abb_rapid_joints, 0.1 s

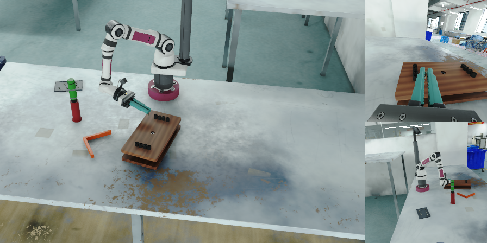R joints 47 57 115 36 100 -23, 328 -29 115, 41 89 -18, 91 -41 0, 6. Camera 1758 244 1191, -79 -6 -62, -11 99 4
MoveAbsJ [47.3,56.5,114.8,35.5,100.4,-23.1], vmax, fine, tool0;
g_MoveTo 6.1;

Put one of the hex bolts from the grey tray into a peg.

MoveAbsJ [46.6,55.9,118.5,37.2,98.7,-25.2], vmax, fine, tool0;
g_MoveTo 0.0;
